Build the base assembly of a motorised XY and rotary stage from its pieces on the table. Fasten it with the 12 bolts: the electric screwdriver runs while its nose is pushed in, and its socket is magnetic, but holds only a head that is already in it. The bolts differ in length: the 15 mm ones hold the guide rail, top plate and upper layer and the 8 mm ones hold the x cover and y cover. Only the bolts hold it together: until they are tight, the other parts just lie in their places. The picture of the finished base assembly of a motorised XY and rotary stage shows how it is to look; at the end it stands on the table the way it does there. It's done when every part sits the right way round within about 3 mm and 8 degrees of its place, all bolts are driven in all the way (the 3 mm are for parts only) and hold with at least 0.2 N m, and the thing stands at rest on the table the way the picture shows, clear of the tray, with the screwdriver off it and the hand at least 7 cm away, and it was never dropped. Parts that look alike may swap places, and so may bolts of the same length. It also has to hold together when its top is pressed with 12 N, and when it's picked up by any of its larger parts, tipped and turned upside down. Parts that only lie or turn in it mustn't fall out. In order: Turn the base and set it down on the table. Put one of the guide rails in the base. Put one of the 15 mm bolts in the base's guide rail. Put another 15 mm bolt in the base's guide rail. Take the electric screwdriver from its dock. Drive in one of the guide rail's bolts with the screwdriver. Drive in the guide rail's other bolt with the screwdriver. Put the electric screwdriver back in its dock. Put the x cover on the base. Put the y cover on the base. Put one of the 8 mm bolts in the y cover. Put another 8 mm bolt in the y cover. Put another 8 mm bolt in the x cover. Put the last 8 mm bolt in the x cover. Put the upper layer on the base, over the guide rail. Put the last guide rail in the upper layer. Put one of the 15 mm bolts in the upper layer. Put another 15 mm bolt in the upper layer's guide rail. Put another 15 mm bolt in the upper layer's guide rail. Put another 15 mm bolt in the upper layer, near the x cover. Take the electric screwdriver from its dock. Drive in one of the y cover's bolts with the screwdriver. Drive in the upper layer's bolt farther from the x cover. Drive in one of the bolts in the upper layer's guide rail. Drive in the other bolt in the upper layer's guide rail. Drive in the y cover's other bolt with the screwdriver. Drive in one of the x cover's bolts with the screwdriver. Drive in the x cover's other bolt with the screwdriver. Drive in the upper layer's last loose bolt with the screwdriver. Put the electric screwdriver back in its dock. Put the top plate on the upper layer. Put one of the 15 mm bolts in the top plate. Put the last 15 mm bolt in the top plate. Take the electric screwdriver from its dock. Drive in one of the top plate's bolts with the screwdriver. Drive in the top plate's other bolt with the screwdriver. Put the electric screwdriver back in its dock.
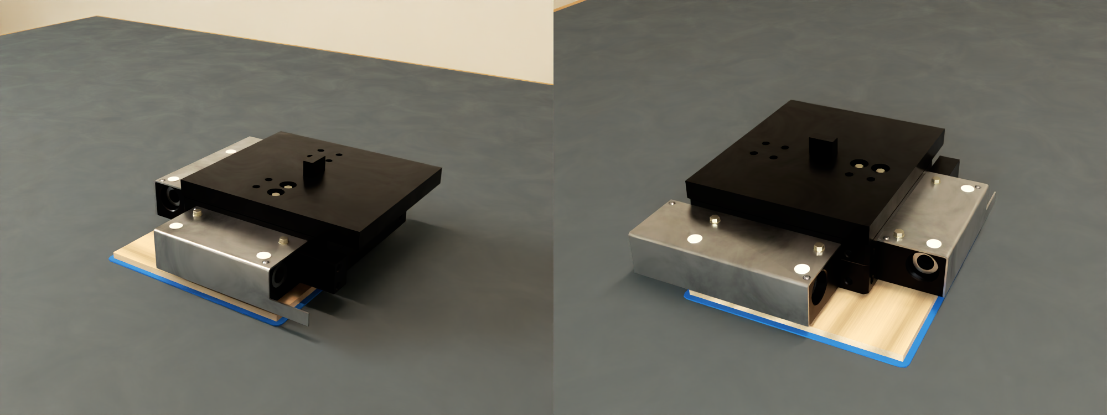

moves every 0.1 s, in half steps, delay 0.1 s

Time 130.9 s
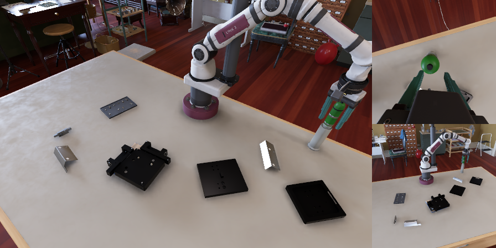C543 R626624387506600502552498415050

R511504515494500508500
R515502514
R516502512
R516500512
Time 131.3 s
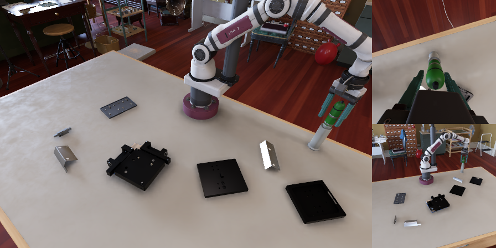C543 R629625391501600498553498415050

R516500510
R515498508
hold
R503500503
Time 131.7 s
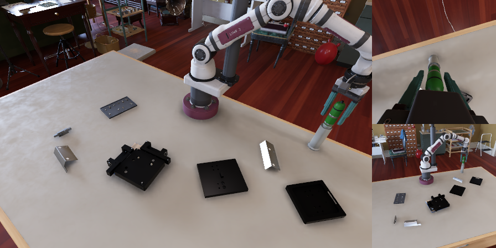C543 R632625393501600499553498415050

R501500502500500500460
R500500500500500500460
R500500500500500500460
R500500500500500500466
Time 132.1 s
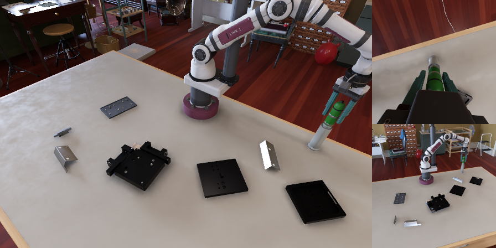C543 R632625393501600498553498415031

R500500500
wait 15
R500494500
R500478500
R499456498
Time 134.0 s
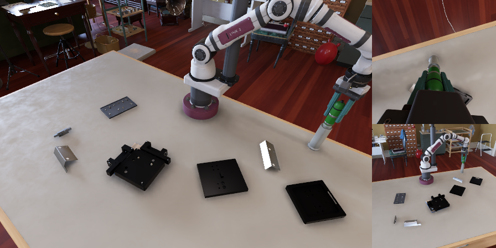C543 R632623393501600499553498415031

R499428498
R500412500
R500408500
R500410500500502500500
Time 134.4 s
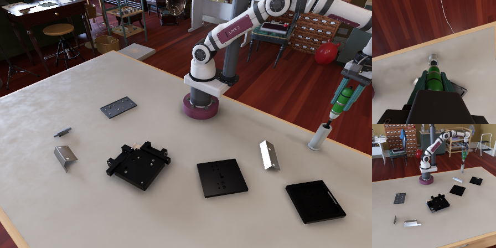C543 R632606393501600498553498415031

R494416495500504500500
R481434485501510502500
R451466463501524502500
R424494444500536500500
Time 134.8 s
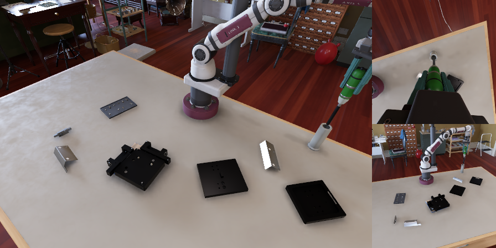C543 R625593387501600499541499409031

R410506438500540500500
R403510438501542502500
R401510443501542502500
R402510446499542502500
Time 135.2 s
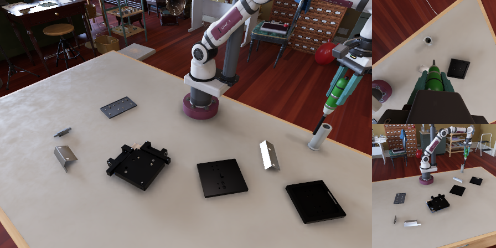C543 R607595376501600499516499401031

R401512449499544502500
R399514451501544502500
R396514454501542502500
R393512459499542502500
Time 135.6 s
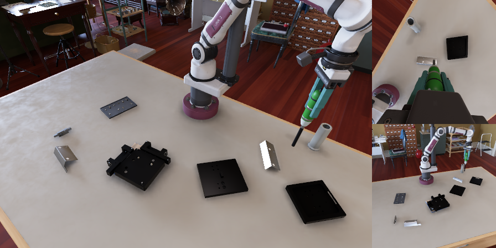C543 R585598366501600499484499401031

R393512464499544502500
R394512468501544502500
R391512473501542504500
R388514476499542504500
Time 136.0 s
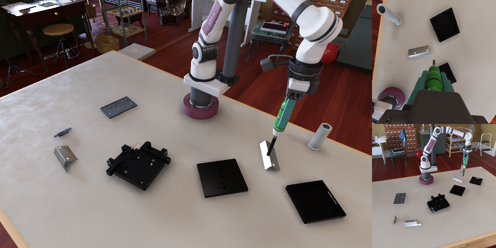C543 R562601359500600499454499411031

R387514480499544502500
R386512485501544502500
R385510487501544502500
R386510489501544502500
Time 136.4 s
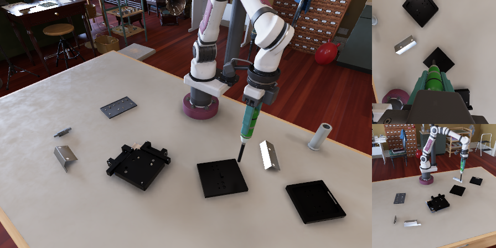C543 R538604356500600499429499430031

R387512493501544504500
R387514499501546504500
R388514503499546502500
R389514507499546502500
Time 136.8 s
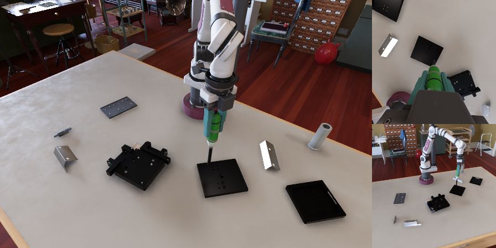C543 R514607356500600499410499457031

R388514511501546504500
R386514516501546504500
R386516518501548502500
R389516521501548502500
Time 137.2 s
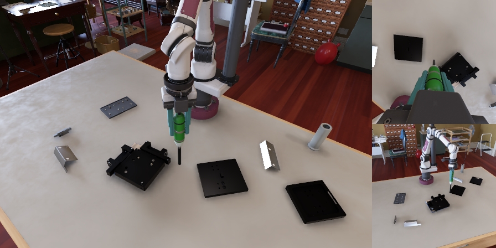C543 R487610360500600500400500495031

R397514525501546502500
R411514523501540502500
R440520516501528502500
R467524510501514504500
